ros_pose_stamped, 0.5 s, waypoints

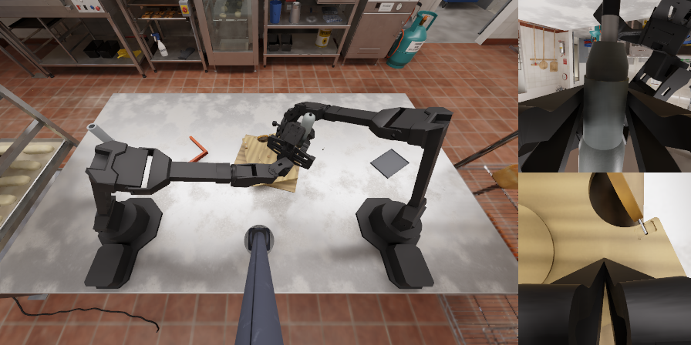R 419 -79 809, 7 34 -94, 98 -21 0, 0. L 295 -144 976, 80 -57 -18, 58 81 2, 29. Head 0 60. Camera -93 0 1412, 50 0 -87, 0 -100 0
right_pose: {position: {x: 0.4187, y: -0.0790, z: 0.8089}, orientation: {x: -0.765, y: -0.619, z: -0.135, w: 0.110}}
right_gripper: {position: 0.0000}
left_pose: {position: {x: 0.2954, y: -0.1439, z: 0.9760}, orientation: {x: 0.241, y: 0.728, z: -0.186, w: 0.614}}
left_gripper: {position: 0.0292}
head: {pan: 0.001, tilt: 1.046}

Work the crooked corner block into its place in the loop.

right_pose: {position: {x: 0.4185, y: -0.0792, z: 0.8091}, orientation: {x: -0.766, y: -0.619, z: -0.135, w: 0.108}}
left_pose: {position: {x: 0.2954, y: -0.1439, z: 0.9780}, orientation: {x: 0.236, y: 0.728, z: -0.192, w: 0.614}}
left_gripper: {position: 0.0194}
